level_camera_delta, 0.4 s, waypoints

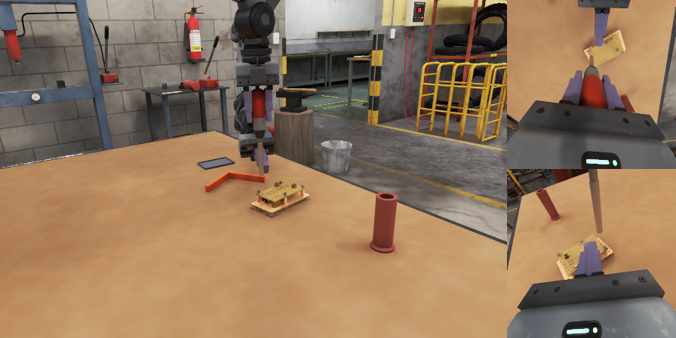R 15 306 880, 20 37 -91, -98 0 -22, 0. L 6 163 827, 1 100 0, 100 -1 5, 35. Base. Camera 400, -1 33 94, 100 4 0

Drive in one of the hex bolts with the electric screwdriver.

R500500499500500500501 L494523504500501500466 B500500500
